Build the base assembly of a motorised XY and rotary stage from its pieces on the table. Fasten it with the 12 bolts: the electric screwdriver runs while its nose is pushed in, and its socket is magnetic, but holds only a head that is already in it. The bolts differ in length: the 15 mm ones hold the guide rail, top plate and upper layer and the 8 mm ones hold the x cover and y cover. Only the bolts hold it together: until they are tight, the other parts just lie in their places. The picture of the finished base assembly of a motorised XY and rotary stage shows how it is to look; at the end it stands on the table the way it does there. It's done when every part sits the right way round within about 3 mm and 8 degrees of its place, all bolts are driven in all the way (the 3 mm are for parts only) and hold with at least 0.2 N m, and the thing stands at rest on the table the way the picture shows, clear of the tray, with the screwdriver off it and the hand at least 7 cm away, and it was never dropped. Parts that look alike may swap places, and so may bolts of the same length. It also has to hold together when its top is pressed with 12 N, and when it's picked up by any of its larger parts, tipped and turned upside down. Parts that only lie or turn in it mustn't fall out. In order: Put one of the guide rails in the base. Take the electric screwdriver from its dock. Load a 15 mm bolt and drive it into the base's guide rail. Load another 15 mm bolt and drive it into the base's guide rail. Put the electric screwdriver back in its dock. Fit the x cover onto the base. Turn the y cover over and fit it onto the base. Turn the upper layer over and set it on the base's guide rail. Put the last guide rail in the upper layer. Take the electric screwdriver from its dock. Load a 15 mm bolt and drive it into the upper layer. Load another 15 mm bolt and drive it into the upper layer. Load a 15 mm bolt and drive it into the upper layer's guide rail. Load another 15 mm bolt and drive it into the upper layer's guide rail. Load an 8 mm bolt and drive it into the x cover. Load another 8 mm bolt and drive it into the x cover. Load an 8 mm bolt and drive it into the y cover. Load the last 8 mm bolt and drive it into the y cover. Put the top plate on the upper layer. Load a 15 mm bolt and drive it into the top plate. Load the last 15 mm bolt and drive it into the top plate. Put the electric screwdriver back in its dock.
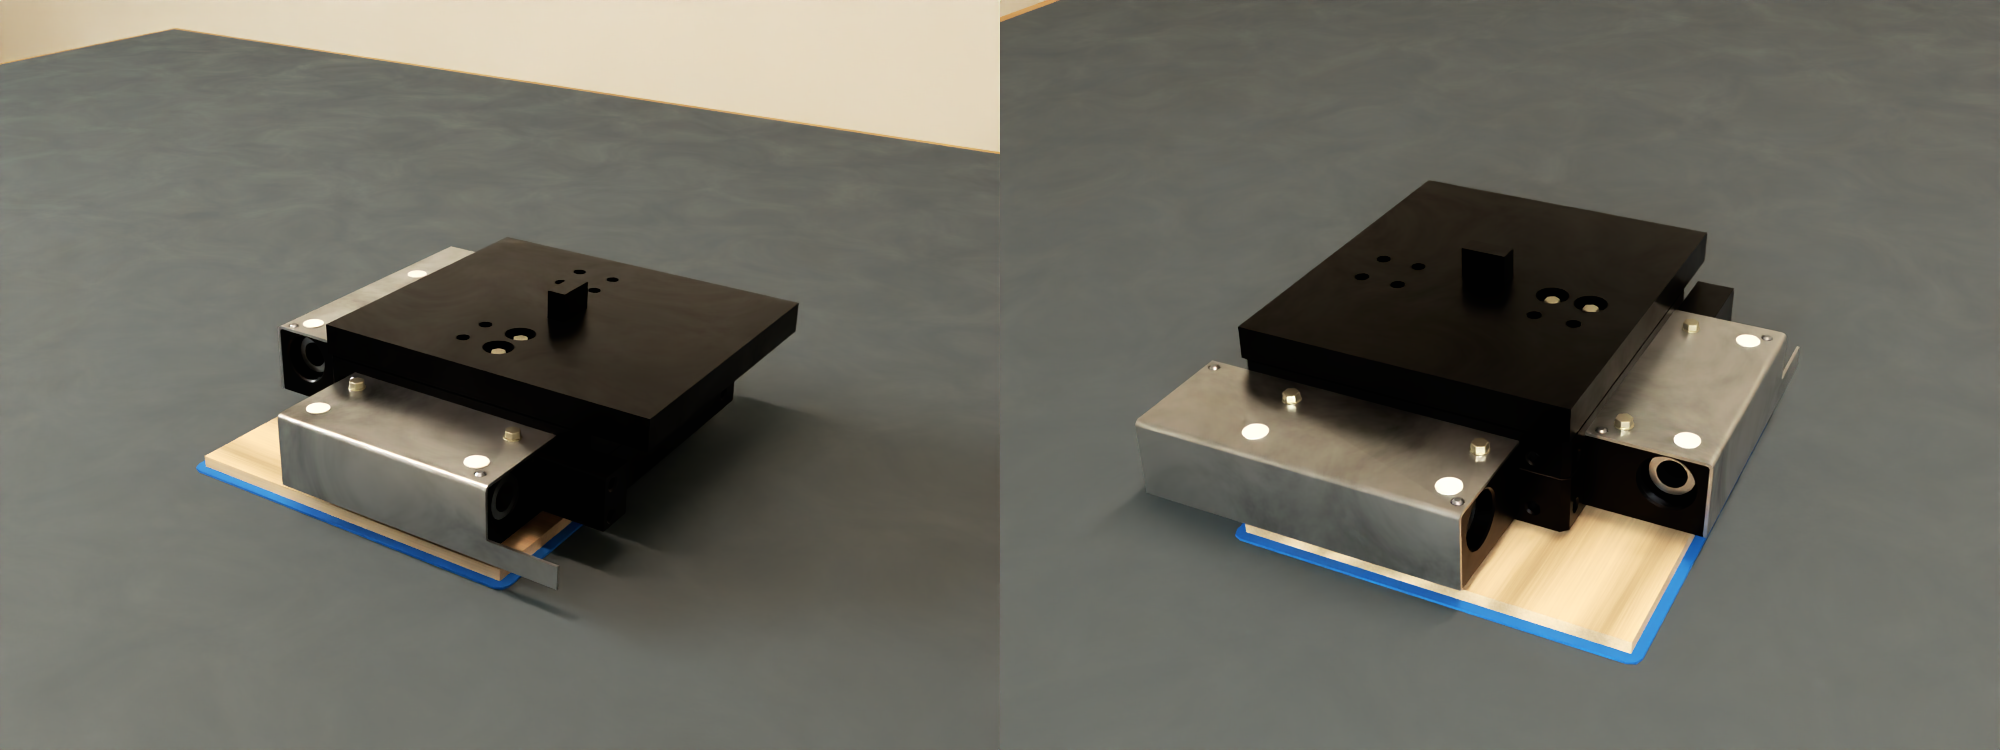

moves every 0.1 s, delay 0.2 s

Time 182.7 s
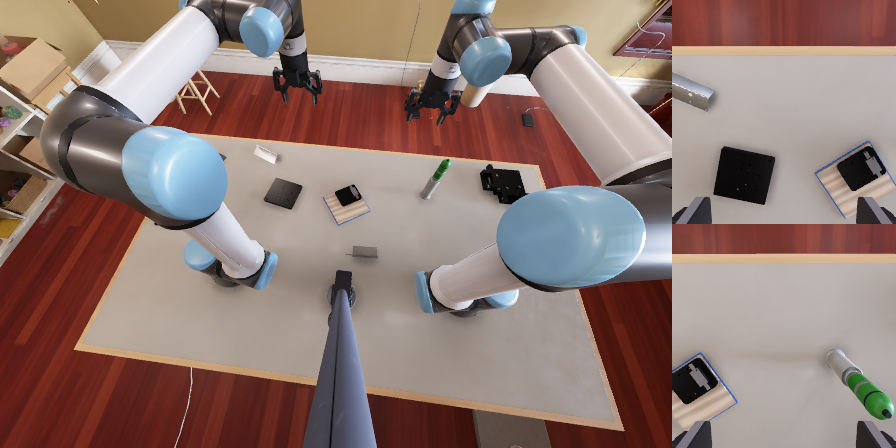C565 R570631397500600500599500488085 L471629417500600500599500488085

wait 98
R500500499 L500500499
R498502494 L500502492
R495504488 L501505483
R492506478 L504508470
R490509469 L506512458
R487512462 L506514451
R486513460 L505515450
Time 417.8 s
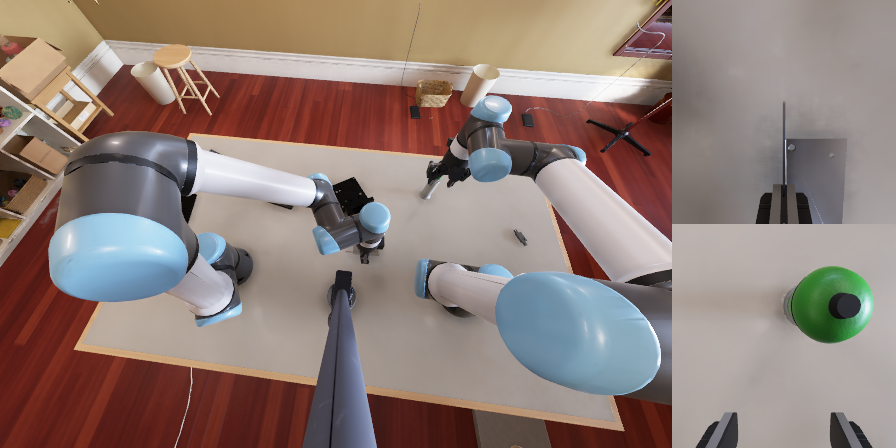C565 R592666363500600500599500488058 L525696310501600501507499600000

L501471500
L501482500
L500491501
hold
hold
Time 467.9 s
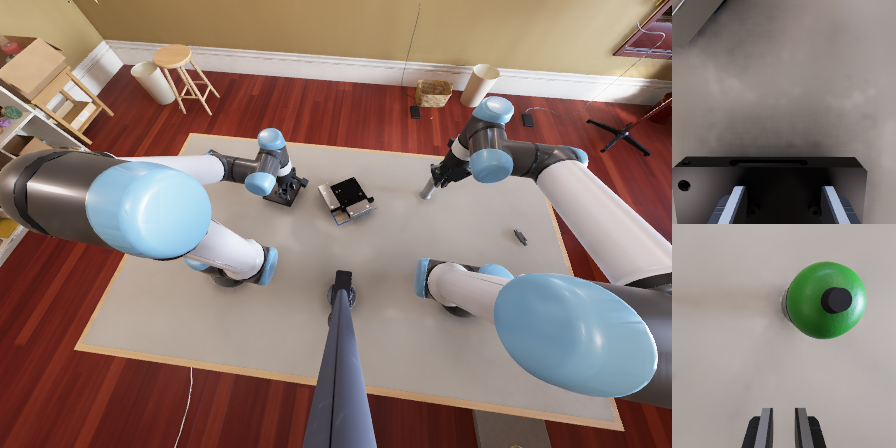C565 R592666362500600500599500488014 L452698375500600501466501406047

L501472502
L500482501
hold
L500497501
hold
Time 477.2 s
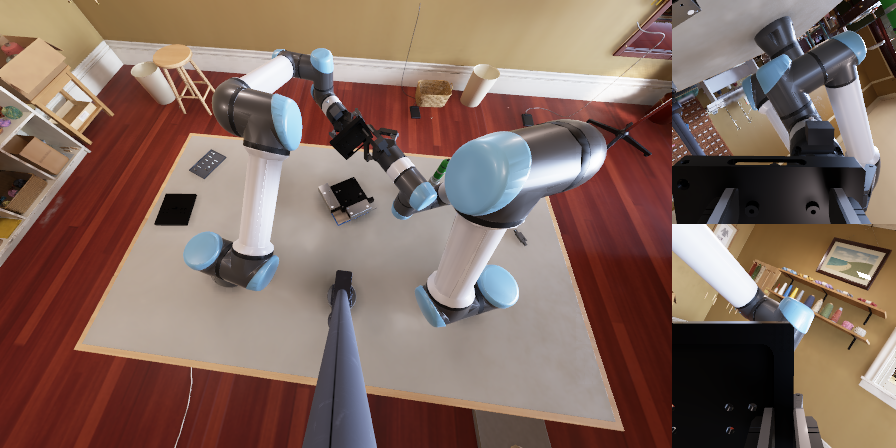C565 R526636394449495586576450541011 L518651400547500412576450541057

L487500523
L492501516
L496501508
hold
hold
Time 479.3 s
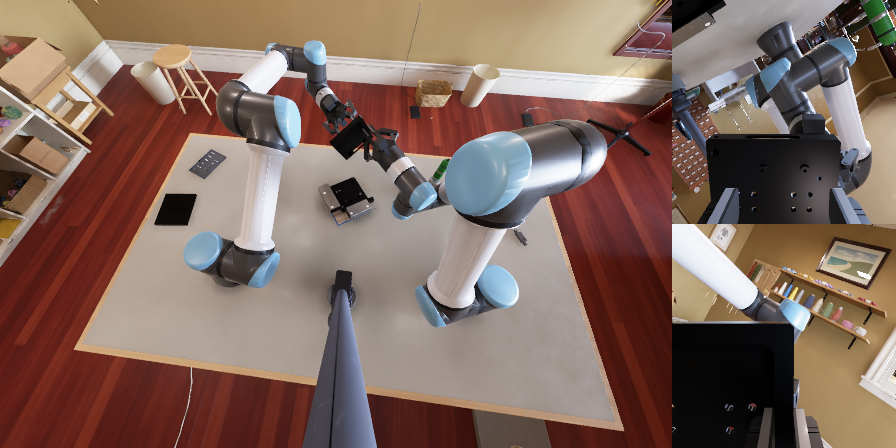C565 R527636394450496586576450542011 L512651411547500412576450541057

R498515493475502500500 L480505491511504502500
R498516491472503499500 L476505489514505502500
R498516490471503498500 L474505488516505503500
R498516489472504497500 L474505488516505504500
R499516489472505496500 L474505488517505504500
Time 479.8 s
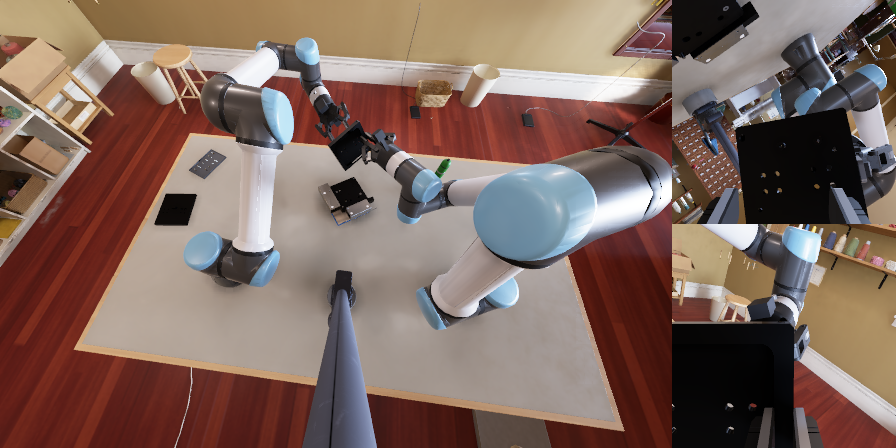C565 R525643392452528583577467555011 L503653407542515410579446528057

R498515490473505495500 L474506488517505504500
R498513490473505495500 L475505488517504505500
R499514490474506494500 L475506488517503506500
R498514489474506493500 L475505488518502507500
R498515489475506492500 L474505489517502507500
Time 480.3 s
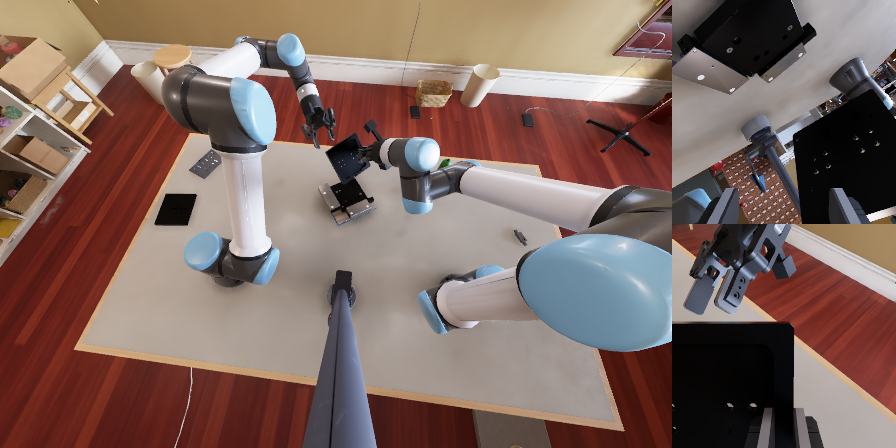C565 R524653387463569562580490559011 L489657400533543416584446505057

R498515490476506490500 L474505489518501507500
R498515490476506489500 L474505489518500507500
R498514490477506489500 L475503488518500507500
R498516490479506489500 L474503488518500508500
R498520492483505490500 L474504488518499508500
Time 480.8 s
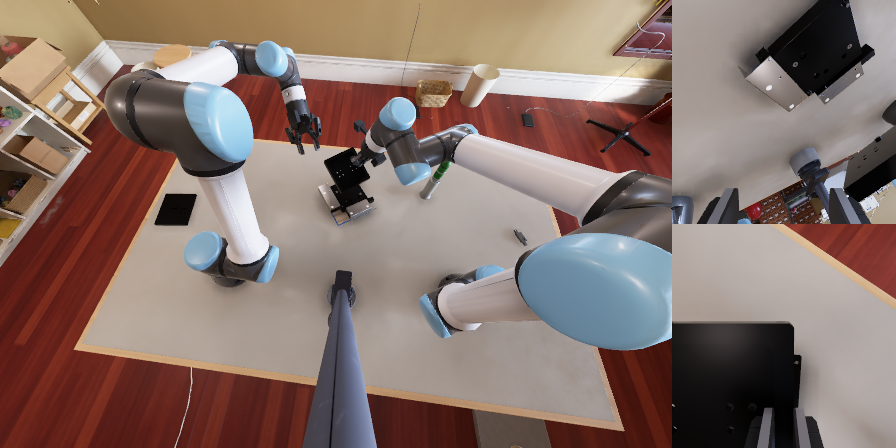C565 R523661381483595527586501551011 L475660394525570433590458489057

R498528495488503493500 L473505489518498508500
R498534498494502497500 L474505489518497508500
R499538500 L474505489518496508500
R499537501499500501500 L474504489519496508500
R499532500 L474504489519495508500
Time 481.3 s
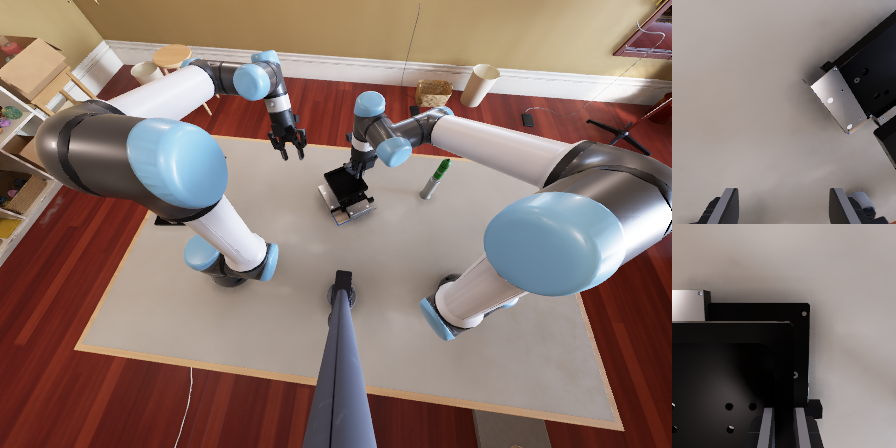C565 R522675378500600501590499544011 L460662388515590460595476481057

R499526500 L475504489518495508500
R500519500 L477504490515495507500
R501514499 L482503492512496506500
R501509499 L488502494509497504500
R500504500 L493501496505498503500
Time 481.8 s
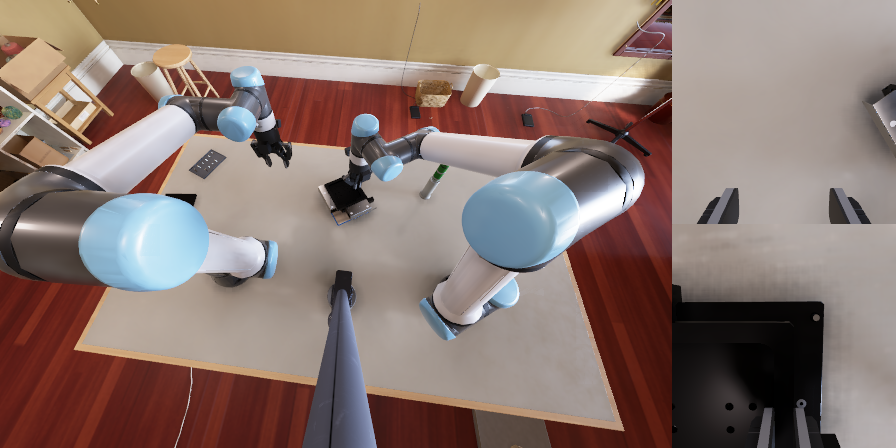C565 R522691378500600500590500544011 L447665382505599491599494485057

R500501500
L499500500
hold
hold
hold
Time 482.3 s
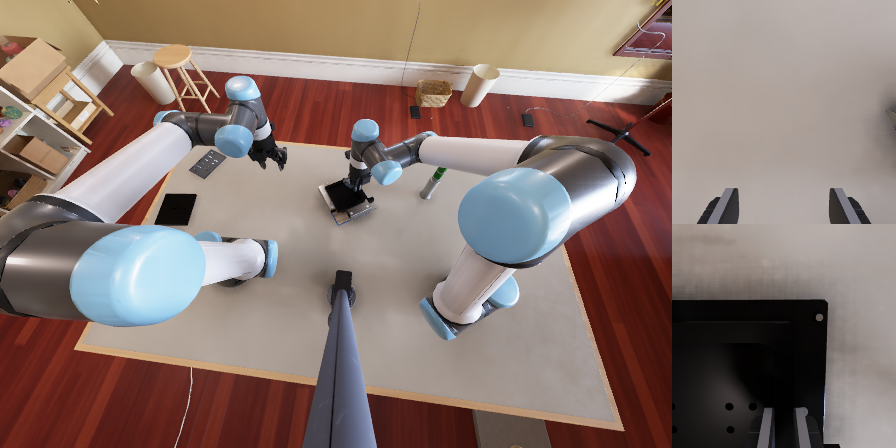C565 R522694378500600501590500544011 L443666381500600500599500488057

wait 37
R502500504
R506500510
R510501514500499501500
R511501516
R509502513500500501500
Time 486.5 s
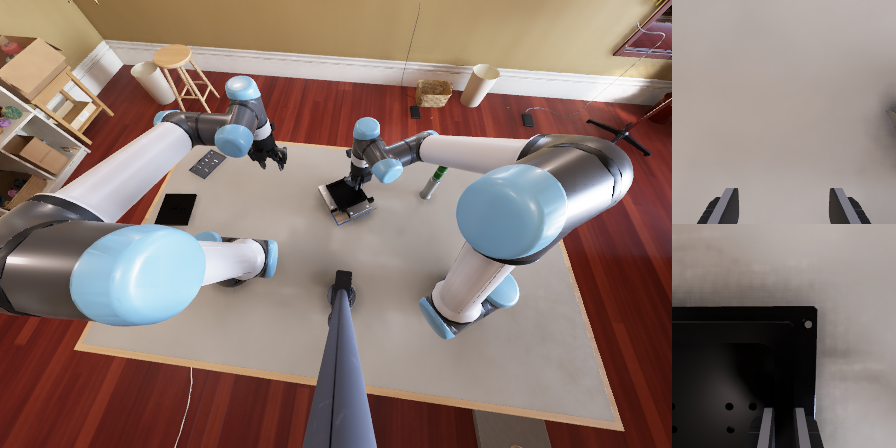C565 R523694381500600501590500544011 L443666381500600500599500488057

R504503506
R501503501500500501500
R500503499
R500502499
R500502498
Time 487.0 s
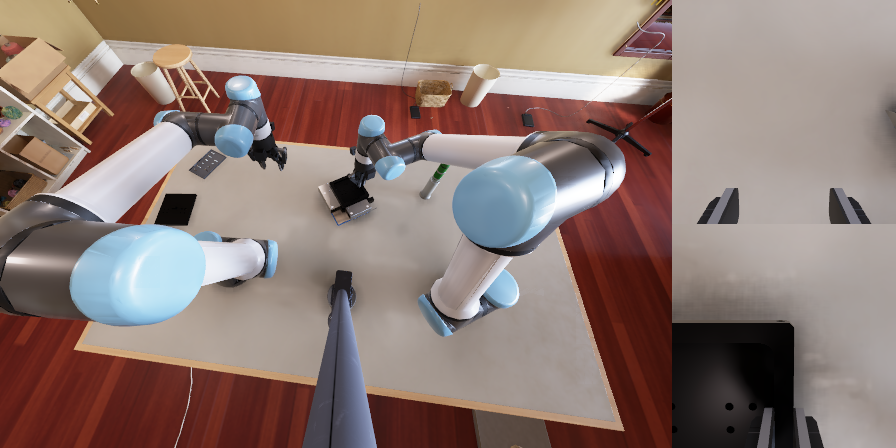C565 R526696385499600501590501545011 L443666381500600500599500488057

R500502498
R500503499
R500504500
R500505500
R500503500
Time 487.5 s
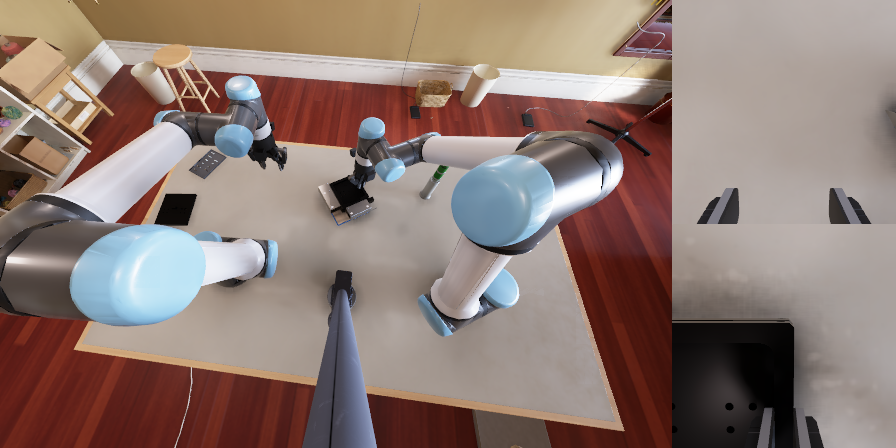C565 R526698384498600501590501544011 L443666381500600500599500488057

hold
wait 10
R500500500500500500514
R500500500500500500510
hold
hold
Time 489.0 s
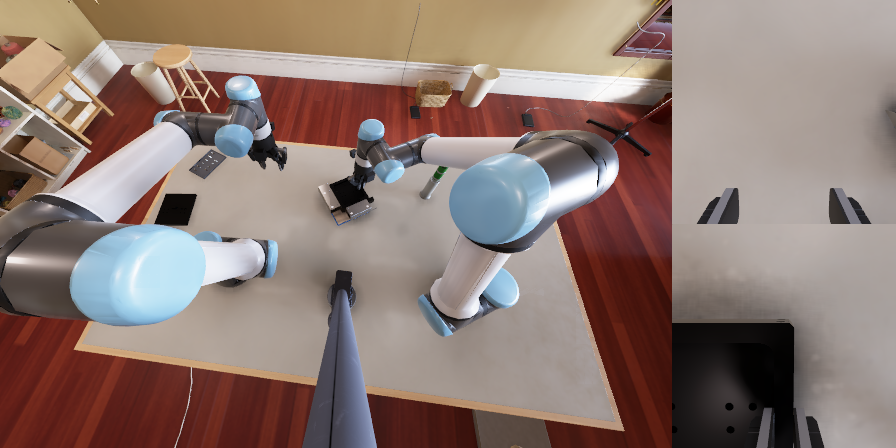C565 R526699384499600501590501544022 L443666381500600500599500488057

hold
hold
R500499500
R500498500
R500496500
R500493500
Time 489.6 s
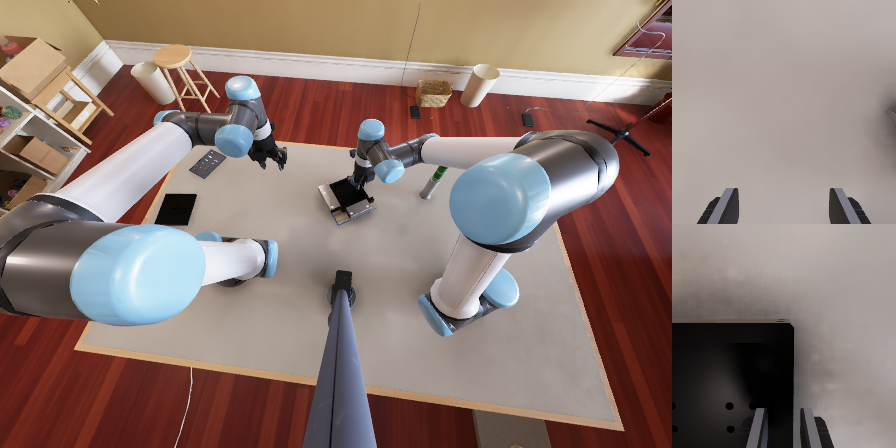C565 R526699384499600501590501544021 L443666381500600500599500488057

R500489500
R500483500
R499476501
R499473501
R500476500
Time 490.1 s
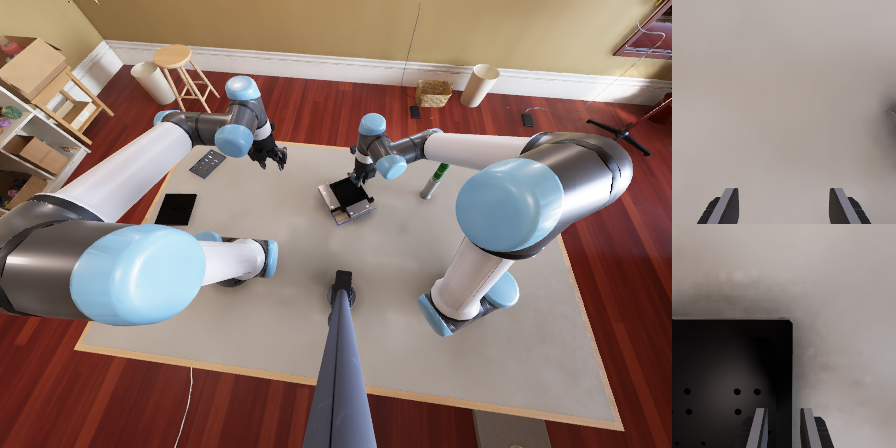C565 R526693384499600501590501544021 L443666381500600500599500488057

R500482500
R500490500
R500495500
hold
hold
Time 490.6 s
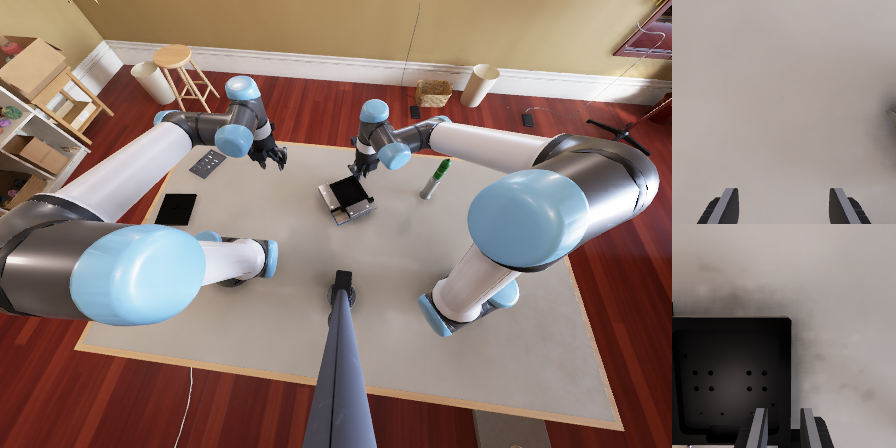C565 R526683384499600501590501544021 L443666381500600500599500488057

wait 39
R500500500500500500531
R503500498500502500500
R507499495500507500500
R514499491500514500500
R521500486500520500500
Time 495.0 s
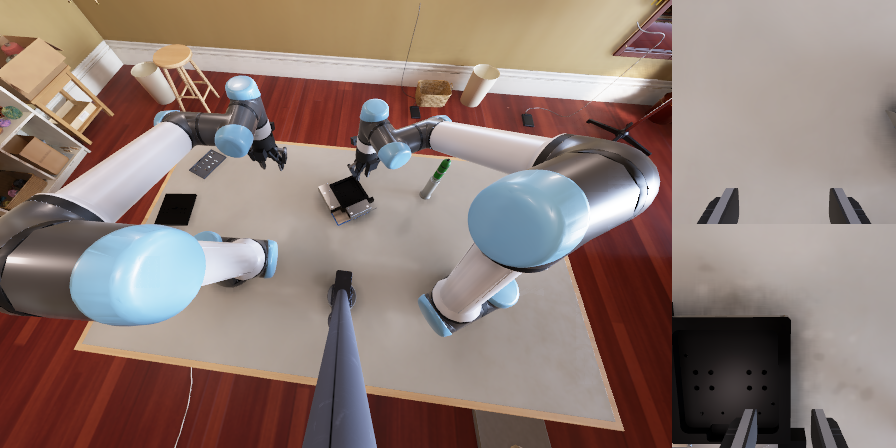C565 R527683384499600501590501543051 L443666381500600500599500488057

R526500483500524500500
R529501481499526500500
R530501479499528500500
R530500479500528500500
R529500480500528499500
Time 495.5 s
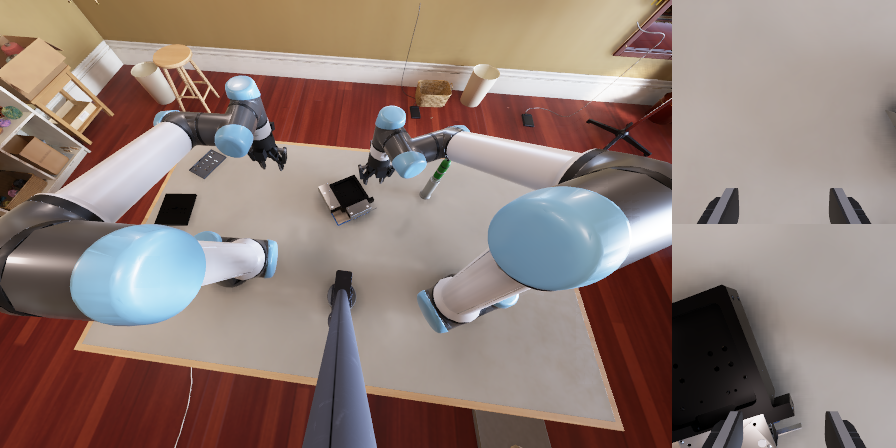C565 R538683376498600501600502506052 L443666381500600500599500488057

R529501480499527499500
R530501480499527500500
R530500481499527500500
R529500481499527499500
R529501481499528499500
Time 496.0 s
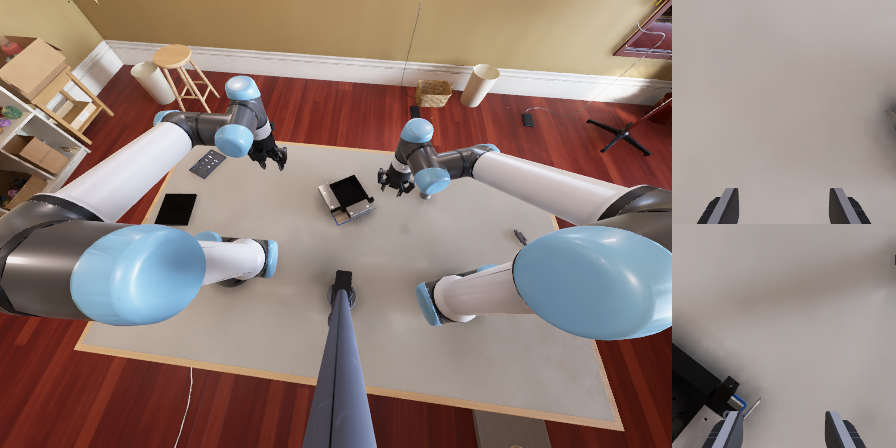C565 R555683365498600502589502455052 L443666381500600500599500488057

R528501481499528499500
R529501480499528499500
R528500480500527499500
R528500480500527500500
R528500481499527500500
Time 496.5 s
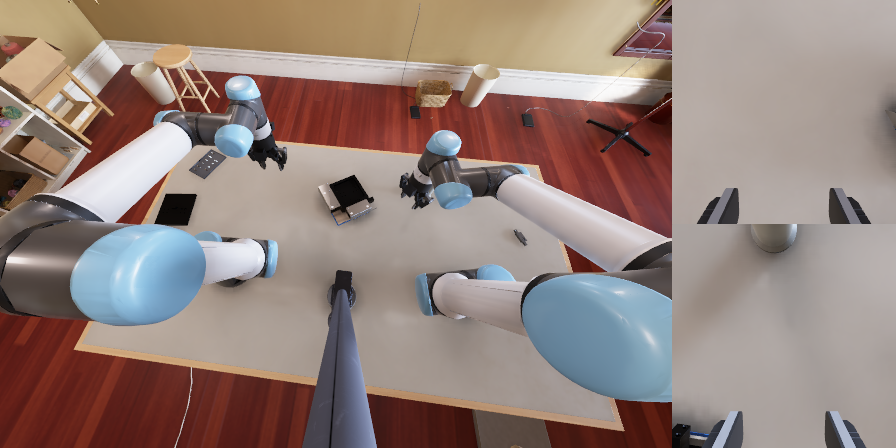C565 R571684355499600501554501416052 L443666381500600500599500488057

R528500481499527499500
R529499481499527499500
R530499481499527499500
R530500482499527499500
R530501483499528499500
